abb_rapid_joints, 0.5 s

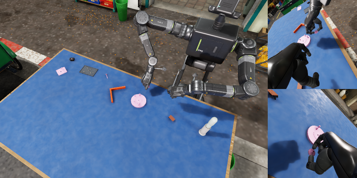R joints -45 122 12 127 27 -38 100, 414 -317 55, -1 0 -100, 100 0 -1, 11, tips 17 28 107, 18 64 108, 6 45 63, -10 43 56, -22 42 51. L joints 80 15 -79 86 91 -62 -12, 443 -95 125, -16 -2 -99, -17 99 1, 36, tips 15 -11 113, 15 -83 114, 6 -43 74, -10 -40 66, -21 -39 59. Torso joints 250. Base. Camera 1134 -74 1065, -52 -27 -81, -45 89 -1
T_ROB_R: MoveAbsJ [-45.0,121.7,12.5,126.6,27.0,-37.7,100.0], vmax, fine, tool0;
T_ROB_R: g_MoveTo 10.9;
T_ROB_R: Set_thumb [16.9,28.4,107.3];
T_ROB_R: Set_index [17.6,63.6,108.1];
T_ROB_R: Set_middle [6.4,44.8,62.9];
T_ROB_R: Set_ring [-10.1,43.2,55.8];
T_ROB_R: Set_little [-21.8,41.5,50.8];
T_ROB_L: MoveAbsJ [79.6,15.1,-78.6,86.5,91.0,-61.9,-11.6], vmax, fine, tool0;
T_ROB_L: g_MoveTo 36.5;
T_ROB_L: Set_thumb [14.8,-11.4,112.9];
T_ROB_L: Set_index [14.8,-82.5,113.8];
T_ROB_L: Set_middle [6.2,-43.2,73.7];
T_ROB_L: Set_ring [-9.9,-40.2,66.0];
T_ROB_L: Set_little [-21.2,-38.5,59.4];
Set_torso [250.5];
Set_base [0.0,0.0,0.0];

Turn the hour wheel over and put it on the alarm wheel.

T_ROB_R: MoveAbsJ [-45.0,121.7,12.5,126.6,27.0,-37.6,100.0], vmax, fine, tool0;
T_ROB_R: g_MoveTo 0.0;
T_ROB_R: Set_thumb [16.8,33.3,104.2];
T_ROB_R: Set_index [18.6,57.8,105.8];
T_ROB_R: Set_middle [6.4,44.6,63.6];
T_ROB_R: Set_ring [-10.3,43.5,55.6];
T_ROB_R: Set_little [-21.4,41.5,50.7];
T_ROB_L: MoveAbsJ [79.5,15.1,-78.6,86.5,91.0,-61.9,-11.6], vmax, fine, tool0;
T_ROB_L: g_MoveTo 36.4;
T_ROB_L: Set_thumb [14.8,-11.9,112.9];
T_ROB_L: Set_index [14.5,-82.0,113.8];
T_ROB_L: Set_middle [6.2,-43.6,73.5];
T_ROB_L: Set_ring [-9.9,-40.3,66.1];
T_ROB_L: Set_little [-20.8,-38.7,58.8];
Set_base [-1.1,-124.0,0.1];
